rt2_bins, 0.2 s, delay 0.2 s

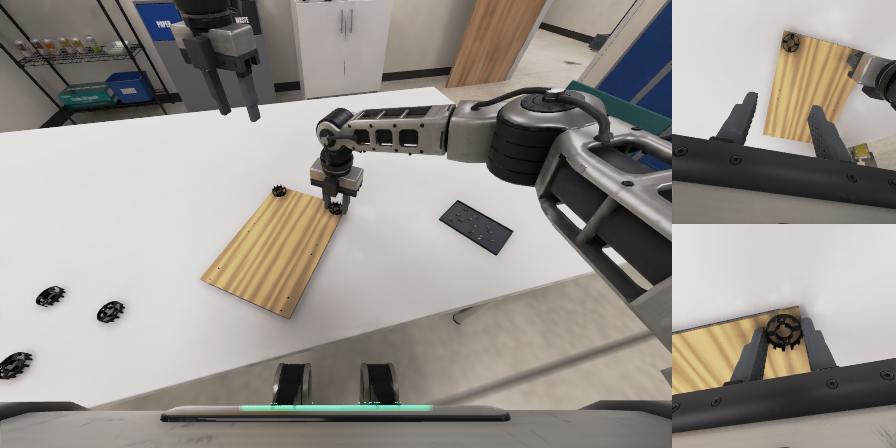R 508 -2 21, 0 0 -100, -37 -93 0, 38. L 538 180 252, 0 0 -100, -38 -93 0, 56. Base. Head 0 52. Camera 115 0 450, 62 0 -79, 0 -100 0

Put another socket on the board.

0 128 128 128 128 128 128 126 128 128 128 128 128 128 124 128 128 128 128 128
